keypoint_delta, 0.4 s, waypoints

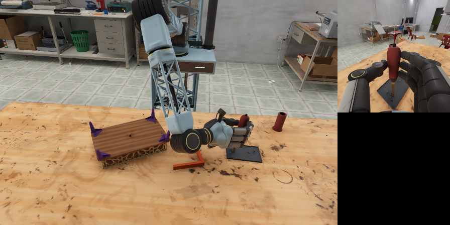R 298 549 720, 84 16 52, 52 3 -85, 29, tips 0 -27 175, 30 25 177, 0 26 177, -30 24 178. Camera 702, 1 56 83, 100 -2 0

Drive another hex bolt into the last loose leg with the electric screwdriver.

R532486506508500486491499513t500519493i500489497m500489496r500490497
